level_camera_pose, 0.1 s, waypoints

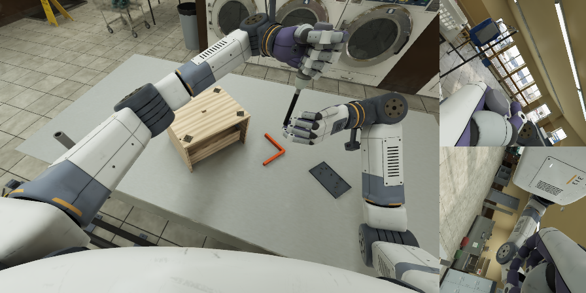R 157 338 309, -85 26 46, -51 -16 -85, 0, tips 18 41 105, 19 53 107, 6 45 64, -10 43 57, -22 41 52. L 165 139 274, -14 -20 -97, -99 3 14, 0, tips 35 -65 102, 21 -39 67, 5 -37 67, -9 -33 63, -22 -31 61. Base. Camera 712, 0 81 58, 100 0 0
R539584327415526546449484415000t500500500i500500500m500500500r500500500l500500500 L541535318486480403401503514000t500500500i500500500m500500500r500500500l500500500 B500500500

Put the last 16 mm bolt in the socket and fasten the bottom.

R539584327413525543453484413000t500503499i501497499l500499501 L541535319486481403401503514000t499496497i501493489m500492489r499488491l500492488
